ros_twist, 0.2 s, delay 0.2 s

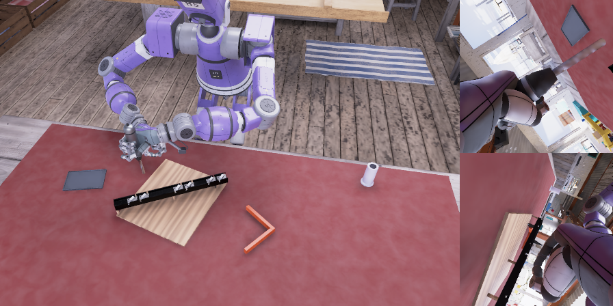R 490 -133 81, 93 26 -25, -27 96 0, 0, tips 17 40 106, 19 51 108, 7 45 64, -10 42 58. L 667 -150 249, 91 -40 -12, 41 91 8, 0, tips 36 -63 103, 20 -36 70, 6 -35 69, -9 -32 64. Base. Camera 1407 366 1082, -70 -16 -70, -21 98 -1

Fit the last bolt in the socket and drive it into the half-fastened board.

right_twist: {linear: {x: 0.000, y: 0.000, z: 0.000}, angular: {x: 0.00, y: 0.00, z: 0.00}}
right_gripper: {position: 0.000}
right_thumb: {thumb_x: 0.000, thumb_y: 0.000, thumb_z: 0.000}
right_index: {index_x: 0.000, index_y: 0.000, index_z: 0.000}
right_middle: {middle_x: 0.000, middle_y: 0.000, middle_z: 0.000}
right_ring: {ring_x: 0.000, ring_y: 0.000, ring_z: 0.000}
left_twist: {linear: {x: -0.162, y: 0.012, z: -0.044}, angular: {x: -0.17, y: 0.12, z: -0.65}}
left_gripper: {position: 0.000}
left_thumb: {thumb_x: 0.000, thumb_y: 0.000, thumb_z: 0.000}
left_index: {index_x: 0.000, index_y: 0.000, index_z: 0.000}
left_middle: {middle_x: 0.000, middle_y: 0.000, middle_z: 0.000}
left_ring: {ring_x: 0.000, ring_y: 0.000, ring_z: 0.000}
cmd_vel: {linear: {x: 0.000, y: 0.000}, angular: {z: 0.00}}
